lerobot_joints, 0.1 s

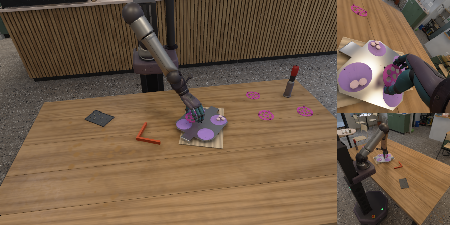R joints 12 49 36 114 22 -8 -61, 492 212 75, 0 2 -100, 71 70 2, 79, tips 15 0 125, 21 93 125, 4 96 125, -13 93 122, -28 91 109. Torso joints 681. Base. Camera 1452 13 877, -78 5 -62, 10 99 -4
{"j1.pos": 12.2, "j2.pos": 48.5, "j3.pos": 36.2, "j4.pos": 113.7, "j5.pos": 22.2, "j6.pos": -7.8, "j7.pos": -60.8, "grip.pos": 82, "thumb_x.pos": 15.3, "thumb_y.pos": 0.4, "thumb_z.pos": 124.9, "index_x.pos": 20.6, "index_y.pos": 93.2, "index_z.pos": 125.4, "middle_x.pos": 3.9, "middle_y.pos": 95.8, "middle_z.pos": 125.0, "ring_x.pos": -12.6, "ring_y.pos": 92.8, "ring_z.pos": 121.5, "little_x.pos": -27.7, "little_y.pos": 90.6, "little_z.pos": 108.7, "t1.pos": 680.9, "forward.pos": 0.0, "left.pos": 0.0, "turn_left.pos": 0.0}

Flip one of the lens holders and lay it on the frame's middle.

{"j1.pos": 6.9, "j2.pos": 50.7, "j3.pos": 35.2, "j4.pos": 109.6, "j5.pos": 20.7, "j6.pos": -4.6, "j7.pos": -62.2, "grip.pos": 67, "thumb_x.pos": 15.1, "thumb_y.pos": 7.4, "thumb_z.pos": 124.9, "index_x.pos": 20.8, "index_y.pos": 91.0, "index_z.pos": 125.6, "middle_x.pos": 4.1, "middle_y.pos": 91.9, "middle_z.pos": 125.0, "ring_x.pos": -12.3, "ring_y.pos": 92.1, "ring_z.pos": 121.8, "little_x.pos": -27.6, "little_y.pos": 91.4, "little_z.pos": 108.4, "t1.pos": 680.9, "forward.pos": 0.0, "left.pos": 0.0, "turn_left.pos": 0.0}
